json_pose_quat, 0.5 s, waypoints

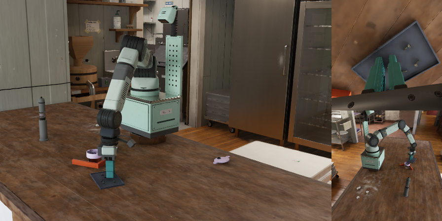R 443 296 22, 0 0 -100, 69 73 0, 12. Camera 1214 1442 597, -66 -71 -23, -74 68 1
{"arm": {"position": [0.443, 0.296, 0.022], "rotation": [0.000, 0.369, 0.930, 0.000], "gripper": 0.012}}

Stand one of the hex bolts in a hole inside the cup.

{"arm": {"position": [0.443, 0.296, 0.015]}}
